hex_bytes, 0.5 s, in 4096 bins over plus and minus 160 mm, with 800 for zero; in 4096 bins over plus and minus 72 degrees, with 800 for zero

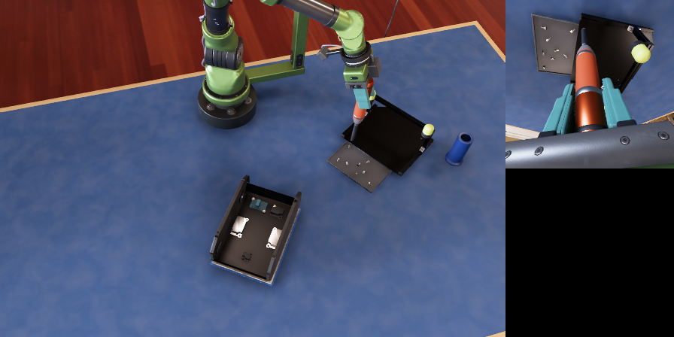R 283 907 846, 33 94 -12, 34 0 94, 35. Camera 1086, 0 82 57, 100 0 0

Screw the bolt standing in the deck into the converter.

8037F7825800800800FF8
